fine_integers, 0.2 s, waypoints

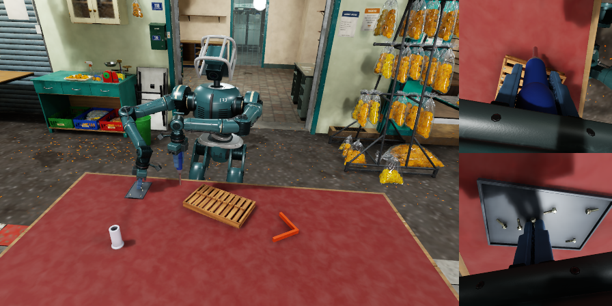R 474 -308 777, 12 -21 -97, 86 51 0, 2. L 471 -71 958, 0 -1 -100, -99 17 0, 36. Base. Camera 1544 399 1625, -87 -18 -47, -22 98 3
47435,-30822,77706,14427,25437,-1779,172,47149,-7078,95761,20208,-23957,106,3554,0,0,0

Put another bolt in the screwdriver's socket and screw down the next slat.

47335,-30475,80130,14460,25393,-1742,0,47183,-7073,95865,20209,-23958,111,0,0,0,0
